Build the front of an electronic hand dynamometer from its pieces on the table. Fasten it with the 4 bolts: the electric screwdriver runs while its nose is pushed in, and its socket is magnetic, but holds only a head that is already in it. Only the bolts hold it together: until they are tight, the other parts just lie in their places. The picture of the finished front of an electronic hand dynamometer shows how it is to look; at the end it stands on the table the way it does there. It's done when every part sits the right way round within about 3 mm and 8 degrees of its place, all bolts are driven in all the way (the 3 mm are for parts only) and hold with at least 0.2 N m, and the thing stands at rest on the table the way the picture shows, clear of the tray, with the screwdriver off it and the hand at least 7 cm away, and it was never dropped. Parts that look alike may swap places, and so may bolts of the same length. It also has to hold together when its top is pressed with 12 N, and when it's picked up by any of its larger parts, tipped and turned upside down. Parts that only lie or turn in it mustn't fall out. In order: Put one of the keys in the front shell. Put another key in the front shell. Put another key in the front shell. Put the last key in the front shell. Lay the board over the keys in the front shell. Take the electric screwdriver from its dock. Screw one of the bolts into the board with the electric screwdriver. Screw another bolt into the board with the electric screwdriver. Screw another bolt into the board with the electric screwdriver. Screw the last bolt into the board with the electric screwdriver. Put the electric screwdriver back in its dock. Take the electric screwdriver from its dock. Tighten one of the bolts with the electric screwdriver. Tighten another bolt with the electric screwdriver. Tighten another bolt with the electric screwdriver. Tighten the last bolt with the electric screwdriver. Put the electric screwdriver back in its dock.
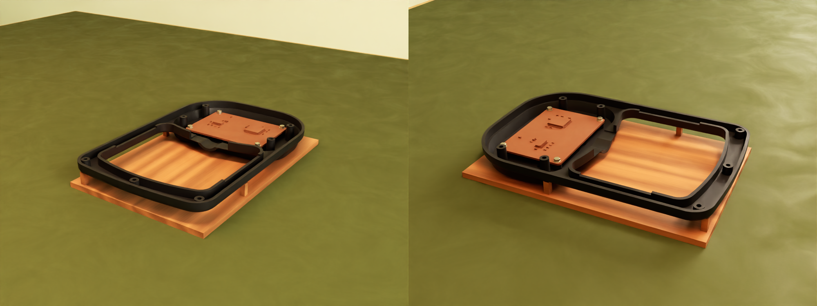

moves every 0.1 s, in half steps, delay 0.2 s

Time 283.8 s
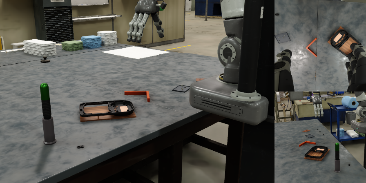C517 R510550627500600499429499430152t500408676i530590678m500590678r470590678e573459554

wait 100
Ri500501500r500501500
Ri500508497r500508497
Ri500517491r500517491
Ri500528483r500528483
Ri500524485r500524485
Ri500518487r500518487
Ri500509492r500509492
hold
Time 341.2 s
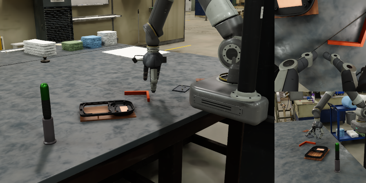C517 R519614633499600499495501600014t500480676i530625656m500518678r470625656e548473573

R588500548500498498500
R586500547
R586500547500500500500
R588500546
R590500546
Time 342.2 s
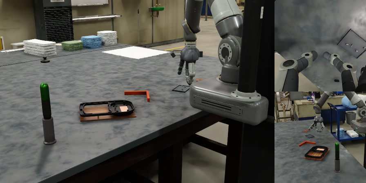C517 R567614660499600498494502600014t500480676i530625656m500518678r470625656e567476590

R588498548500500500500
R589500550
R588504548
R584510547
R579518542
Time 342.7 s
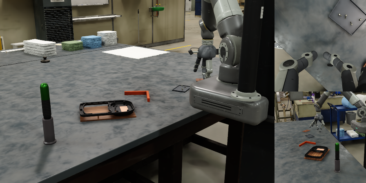C517 R592613673499600498493502600014t500480676i530625656m500518678r470625656e577482600

R570524538
R556526531
R540528524
R526526515
R514518507
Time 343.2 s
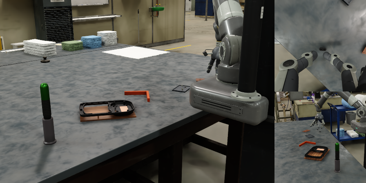C517 R613618684499600497493503600014t500480676i530625656m500518678r470625656e587492610

R505510503
R502504502500498500500
hold
R500500500
hold
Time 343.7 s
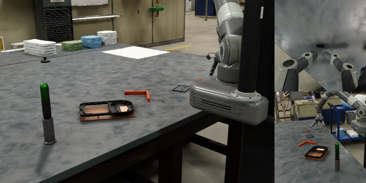C517 R617623687499600497492503600014t500480676i530625656m500518678r470625656e590496613

hold
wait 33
R498502498
R496506499
R494510499500502500500
R490514500500504500500
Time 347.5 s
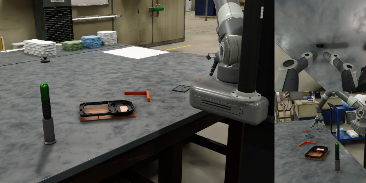C517 R617623687499600497492503600014t500480676i530625656m500518678r470625656e590496613

R490516500
R492516500500502500500
R493516497
R496514499
R496510501
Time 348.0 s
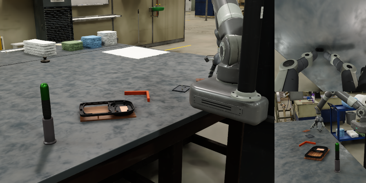C517 R614627687499600497494503600014t500480676i530625656m500518678r470625656e589498615

R498508500
R500506498
hold
hold
hold
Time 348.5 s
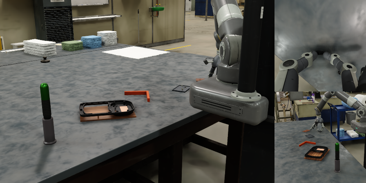C517 R614630686499600497495503600014t500480676i530625656m500518678r470625656e588499615

hold
Rt500504500m500494500
hold
Rt500504500m500500499
Rt500504500m500502499
Rt500504500
Rt500504500
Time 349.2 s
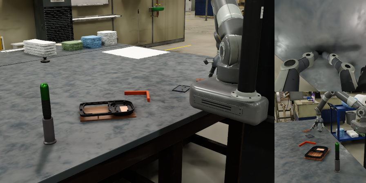C517 R614630686499600497495503600007t500483676i530625656m500514678r470625656e588499615

Rt500505500
Rt500501499i500498502m500497499r500498502
Ri500495504r500495504
Ri500494505r500494505
Ri500494505r500494505
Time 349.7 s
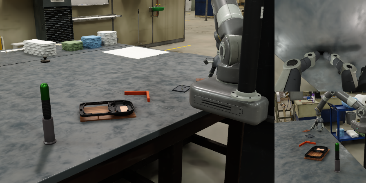C517 R614630686499600497495503600006t500488676i530625657m500517678r470625657e588499615

Ri500495504r500495504
R500498500
hold
R498494500
R496488499i500499501r500499501e487494495
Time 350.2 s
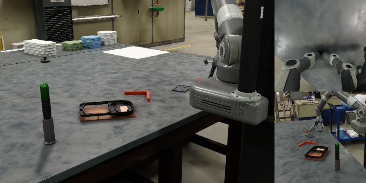C517 R614630686499600497495503600004t500487675i530617663m500515677r470617663e588499615

R490480494
R483472487
R473464481
R460458476500498500500
R448460466500496498500
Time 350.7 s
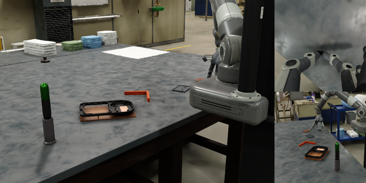C517 R611625684499600498495502600004t500487675i530616664m500515677r470616664e586496613

R434466459500496498500
R426474453500496500500
R424482451498496500500
R421490450498494500500
R417498448498494500500
